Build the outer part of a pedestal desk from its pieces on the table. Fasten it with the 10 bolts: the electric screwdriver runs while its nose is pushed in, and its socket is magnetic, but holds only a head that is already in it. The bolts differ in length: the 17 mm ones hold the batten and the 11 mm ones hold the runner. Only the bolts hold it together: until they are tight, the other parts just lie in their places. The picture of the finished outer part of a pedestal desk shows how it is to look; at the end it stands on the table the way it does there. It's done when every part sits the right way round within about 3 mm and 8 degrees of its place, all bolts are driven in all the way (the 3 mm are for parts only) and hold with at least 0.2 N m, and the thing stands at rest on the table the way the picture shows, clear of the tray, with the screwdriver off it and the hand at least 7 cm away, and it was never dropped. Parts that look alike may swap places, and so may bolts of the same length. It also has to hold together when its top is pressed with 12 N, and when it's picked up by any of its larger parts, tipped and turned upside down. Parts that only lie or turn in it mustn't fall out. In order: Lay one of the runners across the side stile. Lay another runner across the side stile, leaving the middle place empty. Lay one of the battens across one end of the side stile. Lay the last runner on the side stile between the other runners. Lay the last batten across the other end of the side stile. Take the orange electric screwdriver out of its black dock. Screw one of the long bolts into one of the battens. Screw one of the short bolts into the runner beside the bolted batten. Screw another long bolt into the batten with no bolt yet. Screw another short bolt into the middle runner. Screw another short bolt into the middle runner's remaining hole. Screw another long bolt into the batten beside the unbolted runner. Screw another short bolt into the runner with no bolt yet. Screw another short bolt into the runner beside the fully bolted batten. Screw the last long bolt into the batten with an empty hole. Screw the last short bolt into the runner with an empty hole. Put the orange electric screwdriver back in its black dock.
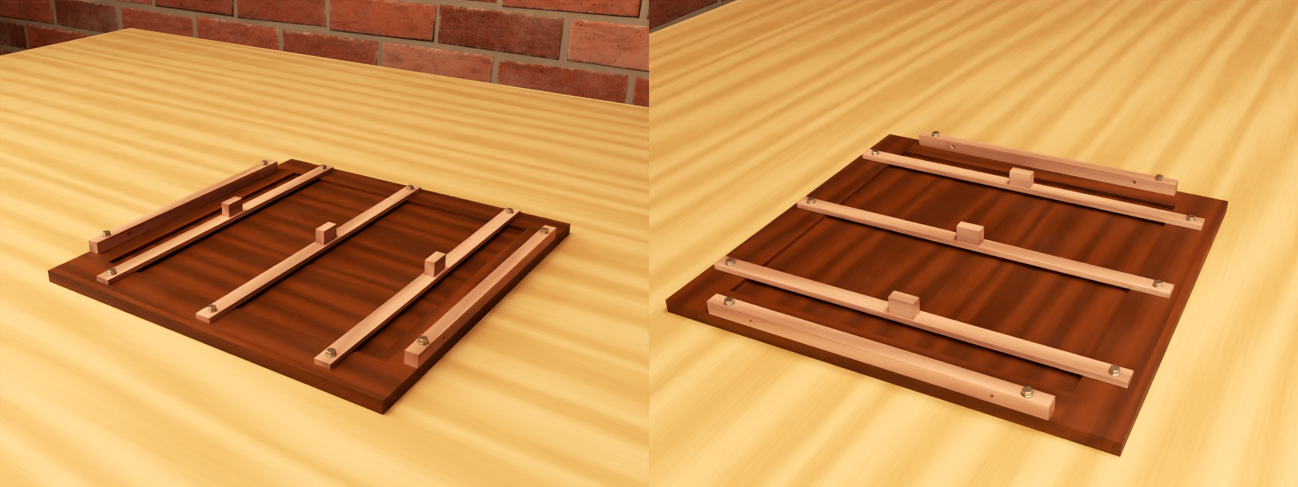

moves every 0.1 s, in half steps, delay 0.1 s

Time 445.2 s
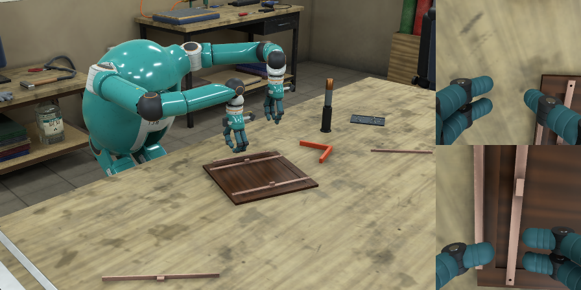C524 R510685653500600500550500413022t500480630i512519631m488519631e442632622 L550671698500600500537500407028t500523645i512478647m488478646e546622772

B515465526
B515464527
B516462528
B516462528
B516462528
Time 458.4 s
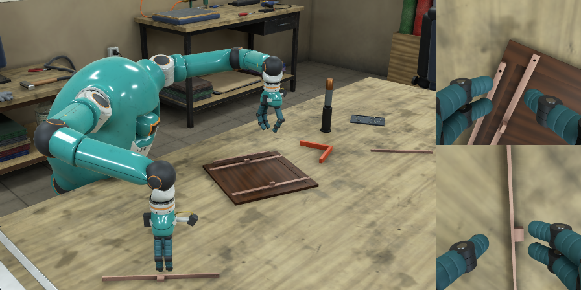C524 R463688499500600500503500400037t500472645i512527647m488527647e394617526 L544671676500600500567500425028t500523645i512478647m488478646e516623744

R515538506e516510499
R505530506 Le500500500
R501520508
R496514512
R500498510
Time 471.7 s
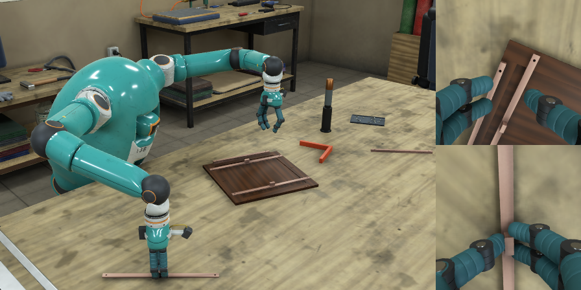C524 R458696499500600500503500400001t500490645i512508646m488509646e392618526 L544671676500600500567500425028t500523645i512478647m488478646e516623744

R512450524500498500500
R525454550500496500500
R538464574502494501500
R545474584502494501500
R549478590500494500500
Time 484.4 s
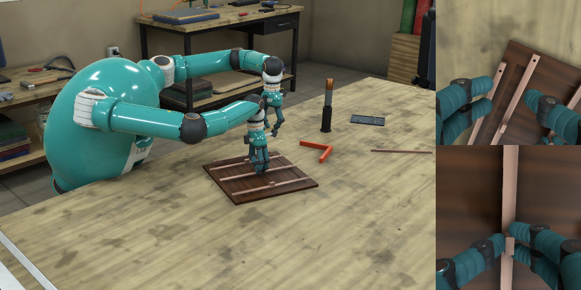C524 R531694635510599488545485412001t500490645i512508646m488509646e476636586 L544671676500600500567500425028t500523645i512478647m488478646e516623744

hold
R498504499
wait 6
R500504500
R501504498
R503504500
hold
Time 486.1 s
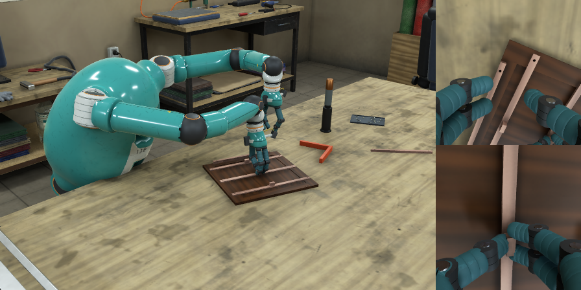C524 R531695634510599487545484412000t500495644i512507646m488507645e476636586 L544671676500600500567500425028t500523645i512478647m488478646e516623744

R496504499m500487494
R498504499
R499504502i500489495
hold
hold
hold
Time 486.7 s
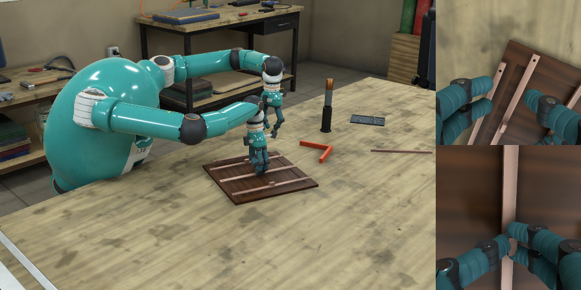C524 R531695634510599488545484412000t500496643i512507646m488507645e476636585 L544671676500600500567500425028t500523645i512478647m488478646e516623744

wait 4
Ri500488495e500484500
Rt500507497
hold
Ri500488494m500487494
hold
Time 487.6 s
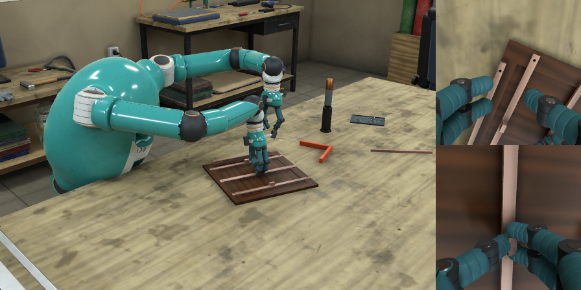C524 R531695634510599488545484412000t500496643i512507646m488506646e476634586 L544671676500600500567500425028t500523645i512478647m488478646e516623744

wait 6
Ri500487494
hold
hold
hold
hold
hold
Ri500487493
hold
hold
hold
hold
hold
Rt500506498
hold
Ri500486493
hold
hold
Rm500486494
hold
Rm500486493
Ri500485492
hold
Rt500507497
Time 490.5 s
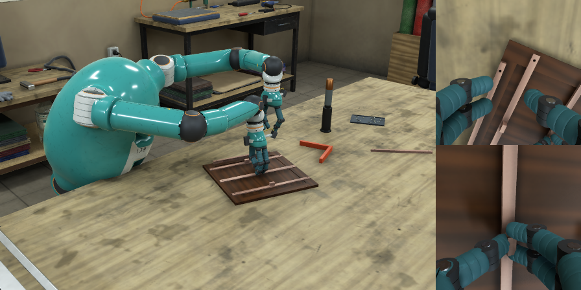C524 R531695634510599487545484412000t500495644i512506646m488506646e476634586 L544671676500600500567500425028t500523645i512478647m488478646e516623744

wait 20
Ri500484491
hold
hold
hold
hold
hold
hold
Rt500504498i500491495m500492496
Rt500501500i500499500m500499500
Rt500498500i500501500m500501500
Rt500497500i500503500m500503500
Rt500495500i500504500m500504500
Rt500491501i500508500m500508500
Rt500485502i500513501m500513501
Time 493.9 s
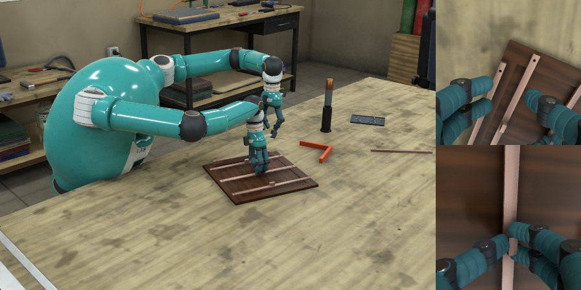C524 R530695635510599488545484412000t500493643i512508646m488508645e476634586 L544671676500600500567500425028t500523645i512478647m488478646e516623744

Ri500514500m500514501
R501502498t500493501i500512501
Rt500496501i500503500m500502500
R500498500t500497501i500498500m500498500
R500492500t500496501i500496500
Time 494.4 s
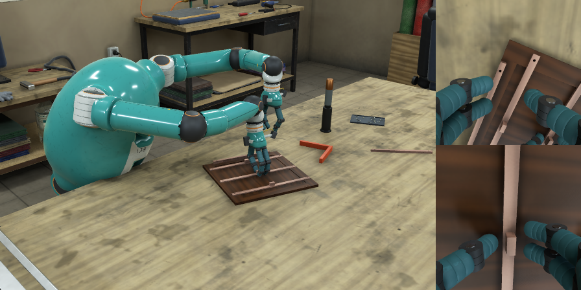C524 R530696635510599488545485412024t500482644i512523646m488522646e476634586 L544671676500600500567500425028t500523645i512478647m488478646e516623744

R500482500502500501500t500495501i500499500m500499500
R501468498508500506500t500498500
R501462498513500509500t500498500i500502500m500502500
R501464498513500512500
R503472500512500511500i500502500m500503500
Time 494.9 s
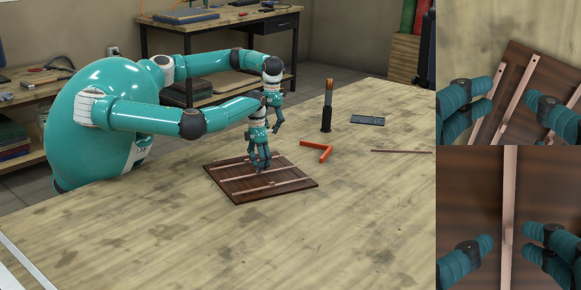C524 R530690635506600493546491412026t500477645i512521646m488520646e475631584 L544671676500600500567500425028t500523645i512478647m488478646e516623744

R500482500508500506500
R500490500505500504500
R500496500
R500498500
hold
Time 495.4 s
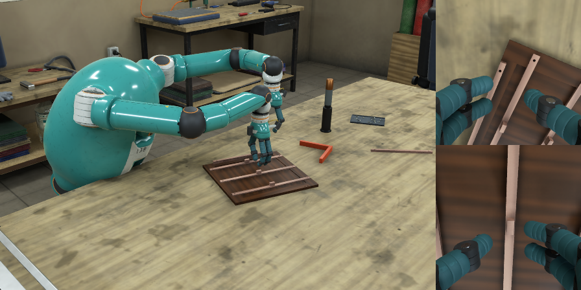C524 R530685635500600500546500411029t500476645i512522646m488523646e475630584 L544671676500600500567500425028t500523645i512478647m488478646e516623744

hold
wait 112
R500508500500502500500
R501516498500506500500
R502526497500510500500
R501536496500512500500
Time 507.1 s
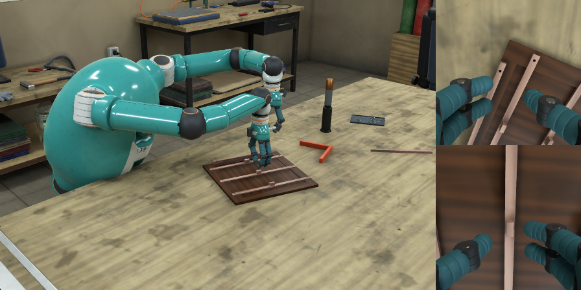C524 R531687634500600500543500410029t500476645i512522646m488523646e475631584 L544671676500600500567500425028t500523645i512478647m488478646e516623744

R500534497500510500500
R501526498
R503520500500502500500
R500516500
R500508500
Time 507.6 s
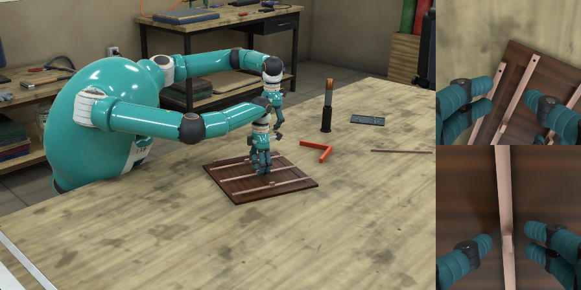C524 R531695634500600500538500407029t500476645i512522646m488523646e475635584 L544671676500600500567500425028t500523645i512478647m488478646e516623744

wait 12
Rt500501500i500499500m500499500
Rt500505500i500495500m500496500
R498502499
Rt500505500i500495500m500496500
Rt500505500i500495500m500496500
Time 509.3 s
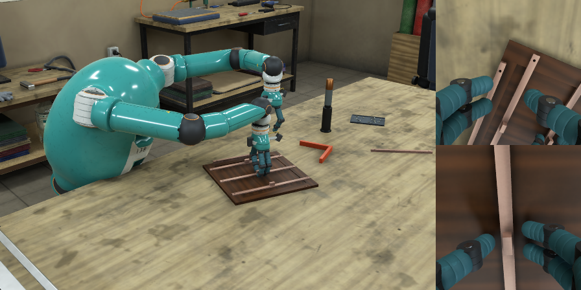C524 R531695634500600500538500408023t500480645i512519646m488520646e475636584 L544671676500600500567500425028t500523645i512478647m488478646e516623744

Rm500496500
Rt500501500i500499500m500499500
Rt500505498i500496499m500496499
Rt500510497i500493498m500493498
Rt500512495i500490497m500491497
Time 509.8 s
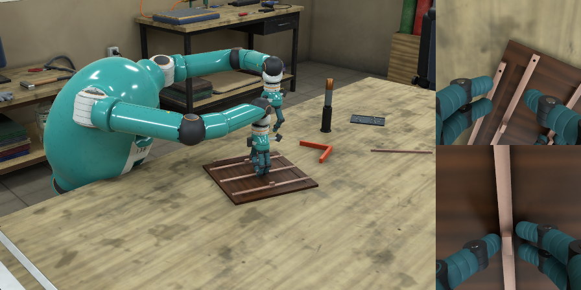C524 R531696634500600500538500408012t500486645i512514646m488515646e475636584 L544671676500600500567500425028t500523645i512478647m488478646e516623744

Rt500512494i500490496m500490496
Rt500509496i500492497m500494498
R498500499t500510496i500490497m500492498
Rt500510496i500490496m500492497
hold
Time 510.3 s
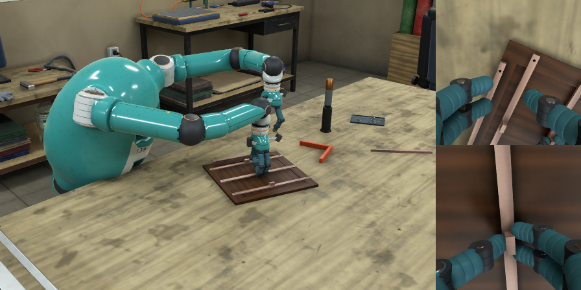C524 R531696634500600500538500408003t500491643i512510646m488511645e475636584 L544671676500600500567500425028t500523645i512478647m488478646e516623744

Rt500511495i500490496m500492497
hold
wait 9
Rm500491497
R500498500
R500492500
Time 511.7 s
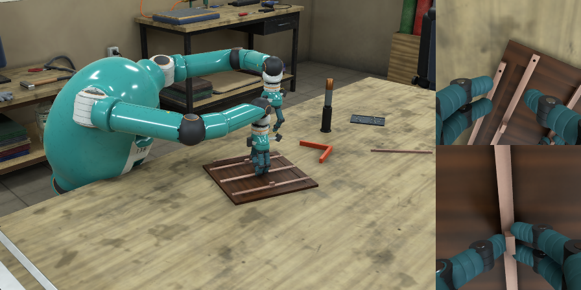C524 R530695634500600500538500408002t500491643i512510646m488511645e475636584 L544671676500600500567500425028t500523645i512478647m488478646e516623744

R500484500
R500476500
R502474501
R503478502
R503486502
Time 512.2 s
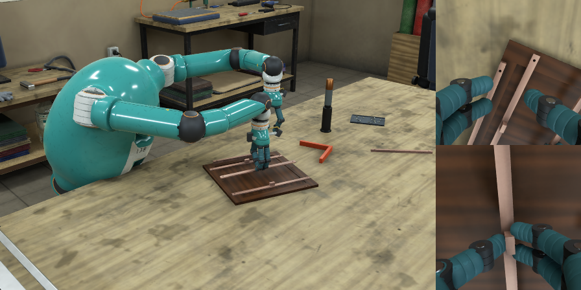C524 R531690634500600500538500408002t500491643i512510646m488510645e475633584 L544671676500600500567500425028t500523645i512478647m488478646e516623744

hold
hold
hold
hold
hold
hold
hold
hold
hold
hold
hold
hold
hold
Rm500491496
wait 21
Ri500490496
hold
hold
hold
hold
hold
Rt500511496
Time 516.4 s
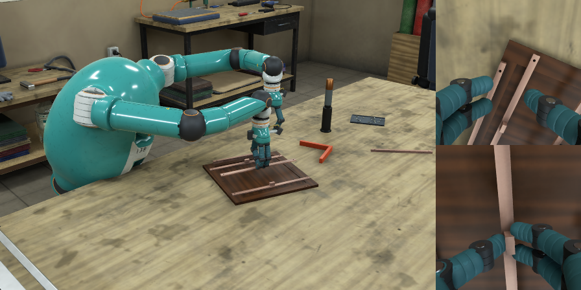C524 R531689634500600500538500408002t500491643i512510645m488510645e475632584 L544671676500600500567500425028t500523645i512478647m488478646e516623744

hold
hold
Rt500511495
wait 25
Rt500511494
hold
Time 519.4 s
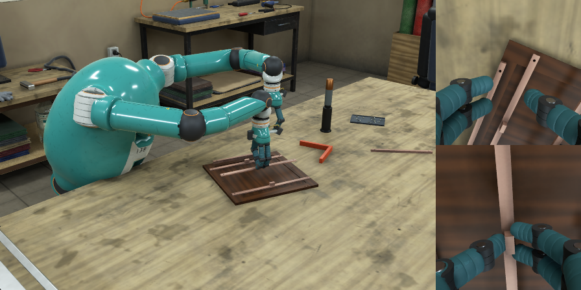C524 R531689634500600500538500408002t500491644i512510646m488510645e475632584 L544671676500600500567500425028t500523645i512478647m488478646e516623744

hold
hold
Rt500511495
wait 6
R500504500498500499500
R499508502494500498500
R498516503488500496500
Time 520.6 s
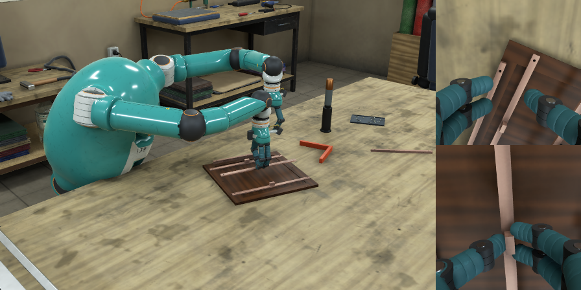C524 R531689634501600499538499407002t500491644i512510646m488510645e475632584 L544671676500600500567500425028t500523645i512478647m488478646e516623744

R496520505485500494500
R496520505486500495500
R499518502490500497500
R498514499
R500510500
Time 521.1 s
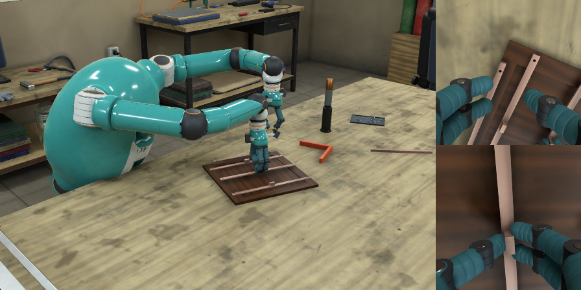C524 R530694635504599489538488408002t500491644i512510646m488510645e476633588 L544671676500600500567500425028t500523645i512478647m488478646e516623744

hold
R500502500
hold
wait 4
R500502500
R500504500
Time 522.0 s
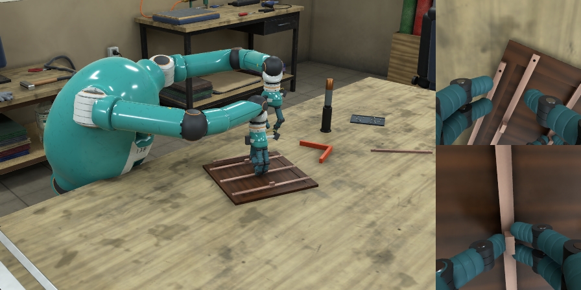C524 R530696634504599488538487408002t500491644i512510646m488510645e476634588 L544671676500600500567500425028t500523645i512478647m488478646e516623744

R503504500
hold
R502504501
hold
R500504503
R499504502
R497504500500502500500
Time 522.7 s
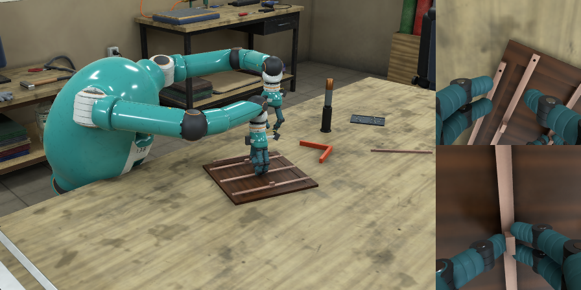C524 R530696634504599488538487408002t500491644i512510646m488510645e476634588 L544671676500600500567500425028t500523645i512478647m488478646e516623744

hold
R498502499500500500500
R498504499500498500500
R500504500
R502504501
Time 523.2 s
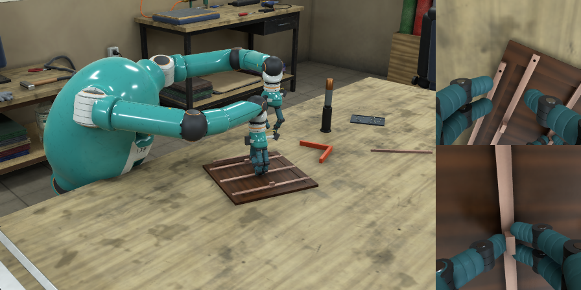C524 R530696634505599488538487408002t500491644i512510646m488510645e476634588 L544671676500600500567500425028t500523645i512478647m488478646e516623744

hold
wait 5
Re502490501
hold
hold
hold
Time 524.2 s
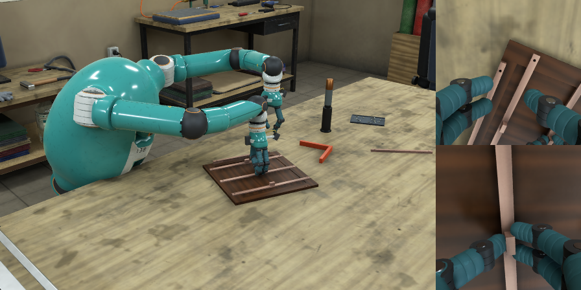C524 R530696634504599487538487408002t500491644i512510646m488510645e476632588 L544671676500600500567500425028t500523645i512478647m488478646e516623744

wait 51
R500502500
R498500499
hold
R499500502
hold
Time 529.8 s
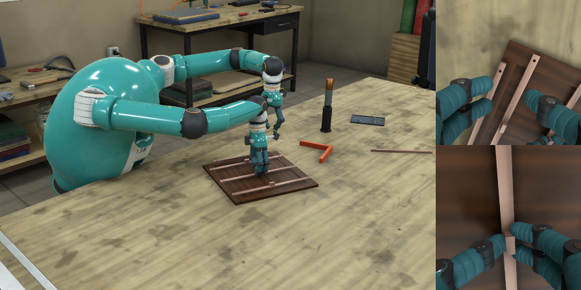C524 R530696634504599488538487408002t500491644i512510646m488510645e476632588 L544671676500600500567500425028t500523645i512478647m488478646e516623744

hold
hold
R497504500
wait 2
R499504502
hold
Rm500490496
hold
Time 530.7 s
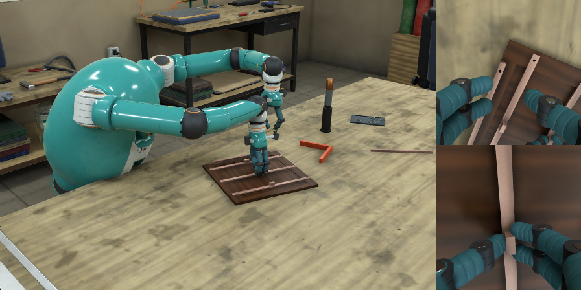C524 R530696635505599487537487408002t500491644i512510646m488510645e476632588 L544671676500600500567500425028t500523645i512478647m488478646e516623744

hold
hold
hold
hold
hold
hold
hold
Rt500510496
hold
hold
Rt500510495
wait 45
Rm500490495
R499502502
R500500500
R497500500
Rm500490496
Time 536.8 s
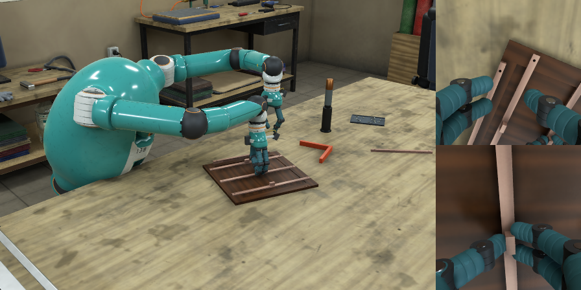C524 R530696635505599488538487408002t500491644i512510646m488510645e476632588 L544671676500600500567500425028t500523645i512478647m488478646e516623744

R497500500t500509496i500490496m500491496
Rt500508497i500492497m500493498
R499502502
R500504500t500508496
Ri500491496m500492497
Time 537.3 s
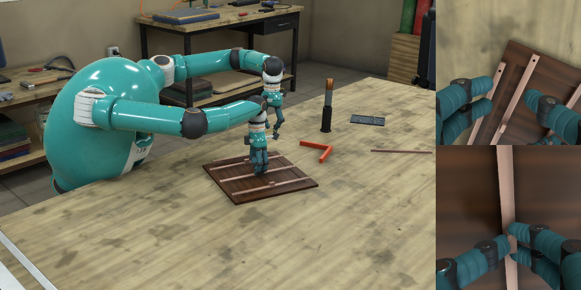C524 R530696635504599488538487408000t500496642i512508645m488508644e476632588 L544671676500600500567500425028t500523645i512478647m488478646e516623744

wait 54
Rt500506497i500493497m500494498
Rt500497500i500500499m500501500
Rt500488503i500508501m500508502
Rt500484503i500511501m500511502
Rt500484503i500513502m500512502
Rt500491501i500510501m500511502
Ri500505501m500505501
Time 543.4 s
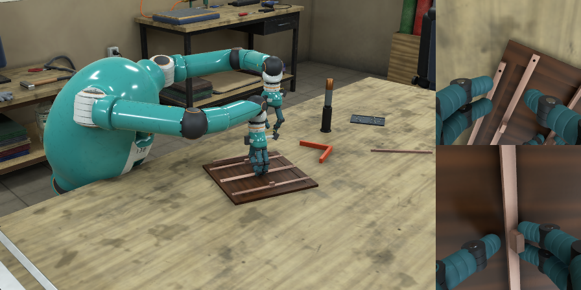C524 R530696635504599487538487408018t500483644i512518646m488518646e476632588 L544671676500600500567500425028t500523645i512478647m488478646e516623744

Ri500501500m500501500
R501500498t500497502i500498500m500498500
R501494498
R501482498502500501500t500495502i500499500m500499500
R501468498508500503500t500497501
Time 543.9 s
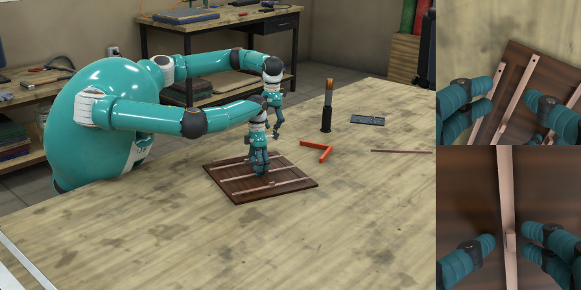C524 R530695635504599488538487408024t500478646i512520647m488520647e476632588 L544671676500600500567500425028t500523645i512478647m488478646e516623744

R501462498512500504500t500498500i500502500m500502500
R501462498514500505500t500500499
R500466500512500504500t500500499i500503500m500503500
R500478500508500503500
R499490502504500501500
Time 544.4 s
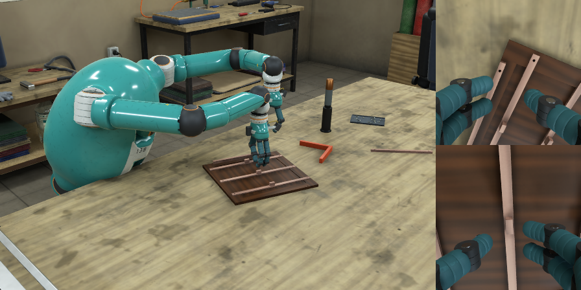C524 R530685635501600498538498407028t500477646i512522647m488522647e476629584 L544671676500600500567500425028t500523645i512478647m488478646e516623744

hold
hold
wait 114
R500502500
R501512498
R501524498502500501500
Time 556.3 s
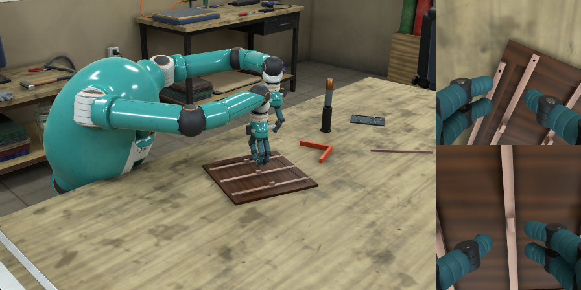C524 R530685635501600499538499407029t500476646i512523647m488523647e475628584 L544671676500600500567500425028t500523645i512478647m488478646e516623744

R502534497
R504538495
R503532500
R500524503
R500518503
